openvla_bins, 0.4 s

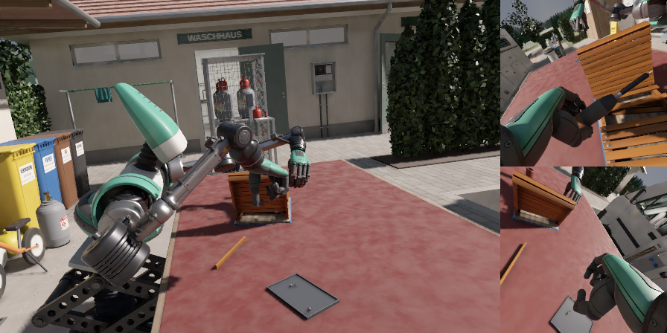R 44 96 854, 10 97 23, 67 -23 70, 13, tips 17 27 106, 17 66 107, 6 44 74, -10 41 66, -21 39 59. L 160 66 1324, -17 98 4, -10 -6 99, 23, tips 14 -26 124, 21 -65 124, 2 -62 125, -12 -63 122, -28 -64 109. Base. Camera 481, -9 -97 -22

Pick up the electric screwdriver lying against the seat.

128 128 128 128 128 128 33 128 128 128 128 128 128 128 128 128 128 128 128 128 128 128 128 128 128 128 128 128 22 128 128 128 128 128 128 128 128 128 128 128 128 128 128 128 128 128 128
